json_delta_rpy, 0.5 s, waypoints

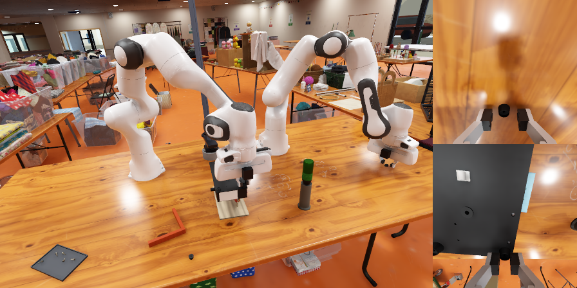R 510 14 151, 0 -1 -100, 0 100 -1, 13. L 410 771 18, 0 0 -100, 97 26 0, 32. Camera 1190 -217 651, -88 19 -43, 24 97 -7

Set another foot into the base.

{"right": {"position": {"x": 0.2, "y": 0.0, "z": 0.3}, "grip": 0.12}, "left": {"position": {"x": -0.2, "y": -0.8, "z": -0.4}, "grip": 0.12}}
